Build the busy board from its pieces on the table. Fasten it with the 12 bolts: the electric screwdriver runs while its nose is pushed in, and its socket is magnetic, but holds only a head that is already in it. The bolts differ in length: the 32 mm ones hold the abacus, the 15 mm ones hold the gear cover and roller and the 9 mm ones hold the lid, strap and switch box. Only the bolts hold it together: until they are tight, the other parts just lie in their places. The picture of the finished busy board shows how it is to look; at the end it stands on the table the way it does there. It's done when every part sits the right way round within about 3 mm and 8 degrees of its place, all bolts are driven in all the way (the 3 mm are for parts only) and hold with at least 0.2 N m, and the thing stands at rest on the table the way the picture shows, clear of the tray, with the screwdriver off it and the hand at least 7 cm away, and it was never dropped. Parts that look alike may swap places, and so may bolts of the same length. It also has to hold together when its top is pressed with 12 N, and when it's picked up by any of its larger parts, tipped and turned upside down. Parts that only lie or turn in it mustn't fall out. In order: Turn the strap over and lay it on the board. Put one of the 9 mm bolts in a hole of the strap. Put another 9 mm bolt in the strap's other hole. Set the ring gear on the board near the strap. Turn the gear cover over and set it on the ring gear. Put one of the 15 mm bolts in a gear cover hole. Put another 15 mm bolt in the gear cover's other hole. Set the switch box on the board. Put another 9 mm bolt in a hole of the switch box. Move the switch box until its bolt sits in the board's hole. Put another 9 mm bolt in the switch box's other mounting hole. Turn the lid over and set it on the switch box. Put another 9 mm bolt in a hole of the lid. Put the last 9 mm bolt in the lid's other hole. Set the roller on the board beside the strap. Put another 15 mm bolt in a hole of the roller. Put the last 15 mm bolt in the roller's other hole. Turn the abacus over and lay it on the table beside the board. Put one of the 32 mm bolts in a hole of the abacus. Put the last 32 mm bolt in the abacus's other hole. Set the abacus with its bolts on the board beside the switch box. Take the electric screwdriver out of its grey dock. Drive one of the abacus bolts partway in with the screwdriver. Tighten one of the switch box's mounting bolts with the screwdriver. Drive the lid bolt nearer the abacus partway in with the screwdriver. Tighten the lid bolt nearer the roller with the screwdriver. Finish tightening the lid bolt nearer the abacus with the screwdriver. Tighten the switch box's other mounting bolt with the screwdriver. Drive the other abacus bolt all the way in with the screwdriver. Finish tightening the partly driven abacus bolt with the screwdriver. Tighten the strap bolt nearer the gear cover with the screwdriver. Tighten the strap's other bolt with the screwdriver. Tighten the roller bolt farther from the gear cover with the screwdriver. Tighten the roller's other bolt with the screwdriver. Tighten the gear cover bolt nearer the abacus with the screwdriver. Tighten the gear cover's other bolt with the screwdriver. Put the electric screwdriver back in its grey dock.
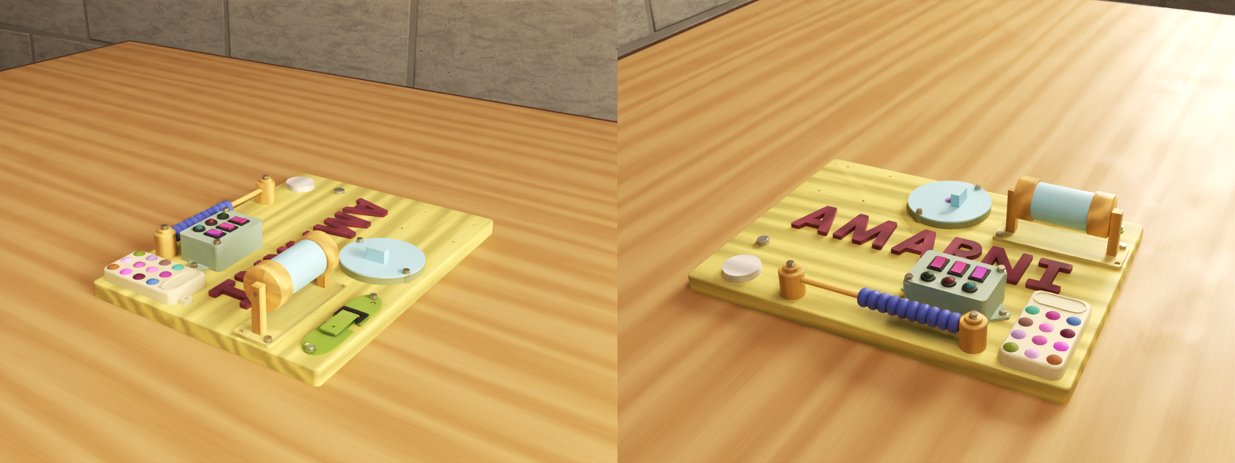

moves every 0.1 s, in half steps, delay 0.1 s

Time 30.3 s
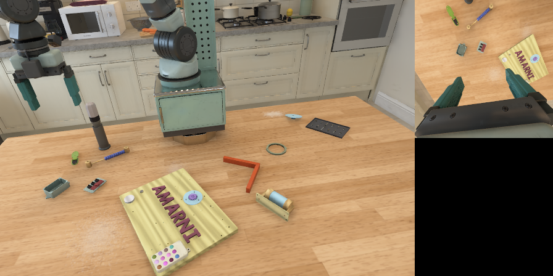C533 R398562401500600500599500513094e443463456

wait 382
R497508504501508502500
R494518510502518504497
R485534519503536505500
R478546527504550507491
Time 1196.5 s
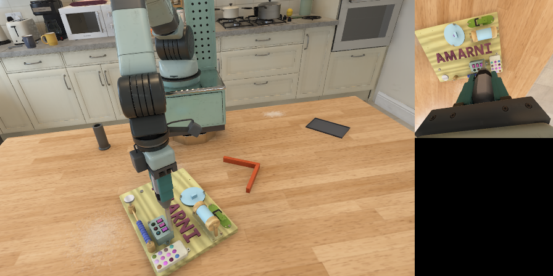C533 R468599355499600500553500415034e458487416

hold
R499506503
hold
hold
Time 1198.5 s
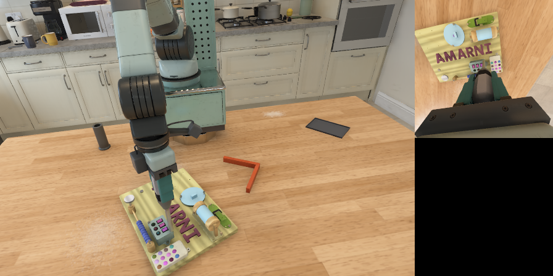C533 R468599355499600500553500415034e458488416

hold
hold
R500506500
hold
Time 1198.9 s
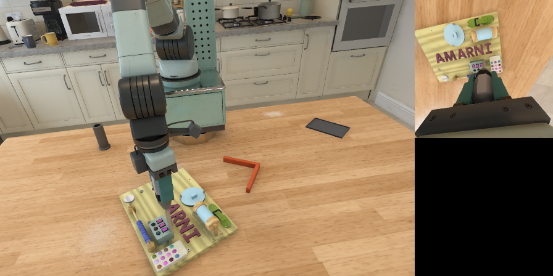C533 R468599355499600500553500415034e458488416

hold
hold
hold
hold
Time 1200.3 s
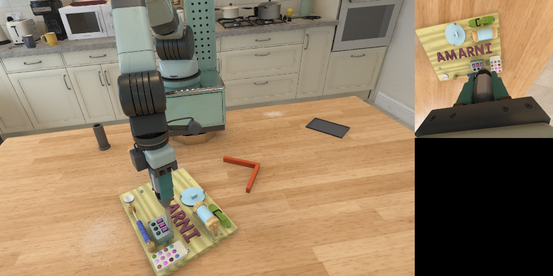C533 R468595355499600500557500418034e458485418

hold
hold
hold
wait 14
R495496503
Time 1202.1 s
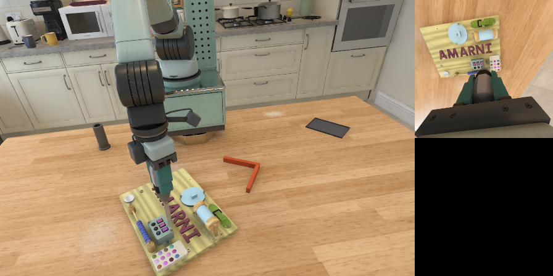C533 R468593355499600500558500418034e458485419

R485494506
R470494511500502500500
R455492517500506500500e471488518
R442490519
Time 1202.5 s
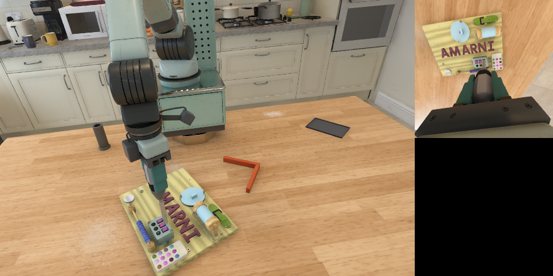C533 R462593357499600500556500417034e455483421

R440490520500506500500
R448496518
R466502513500504500500
R482504509
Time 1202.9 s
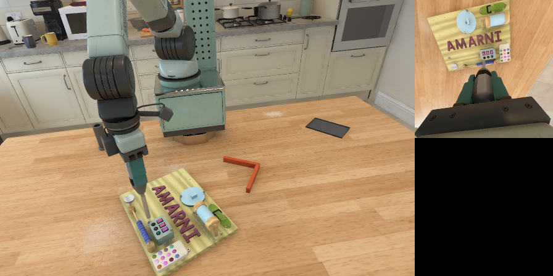C533 R452592361499600500554500416034e449481424

hold
hold
hold
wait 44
R500502500
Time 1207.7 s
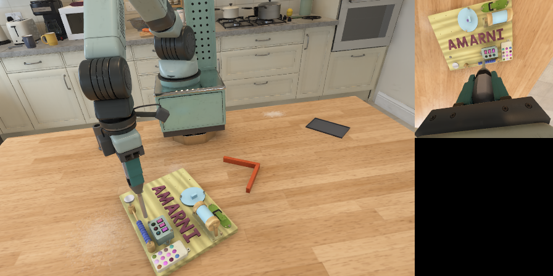C533 R451592361499600500553500415034e449481424

R503508501
R504510503
R504510503
R502510504
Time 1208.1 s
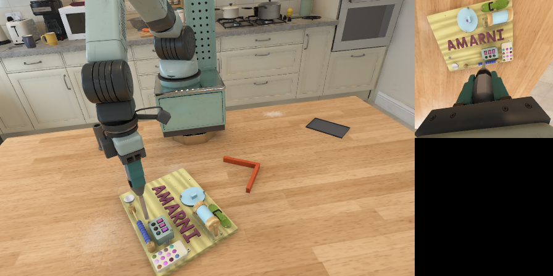C533 R452594361499600500553500415034e449482423

R503510501
R502510499
R502510499
R500508500
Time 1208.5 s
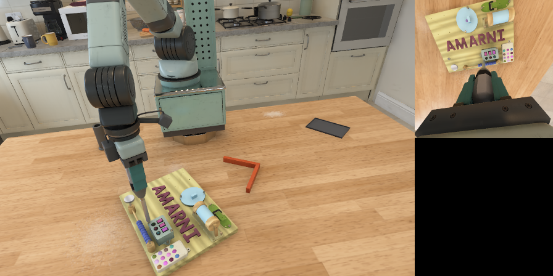C533 R452597361499600500553500415034e449483422

R500506500
R500504500
R500504500
R500506500
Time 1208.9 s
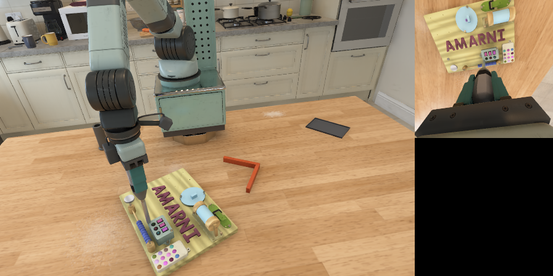C533 R452598361499600500553500415034e449484421

R500510500
R500512500
R501512502
R499510503
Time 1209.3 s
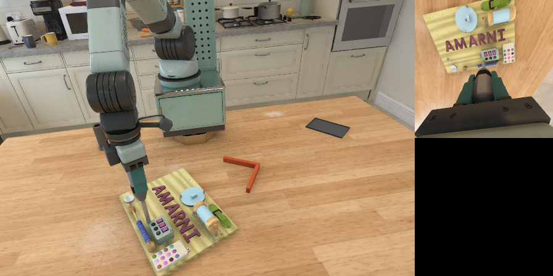C533 R452599361499600500553500415034e449484421

hold
hold
R500510500
hold
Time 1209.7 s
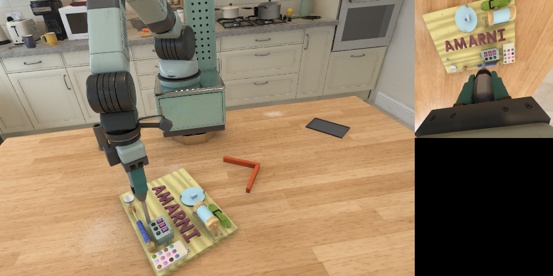C533 R452599361499600500553500415034e449484421

hold
hold
hold
hold
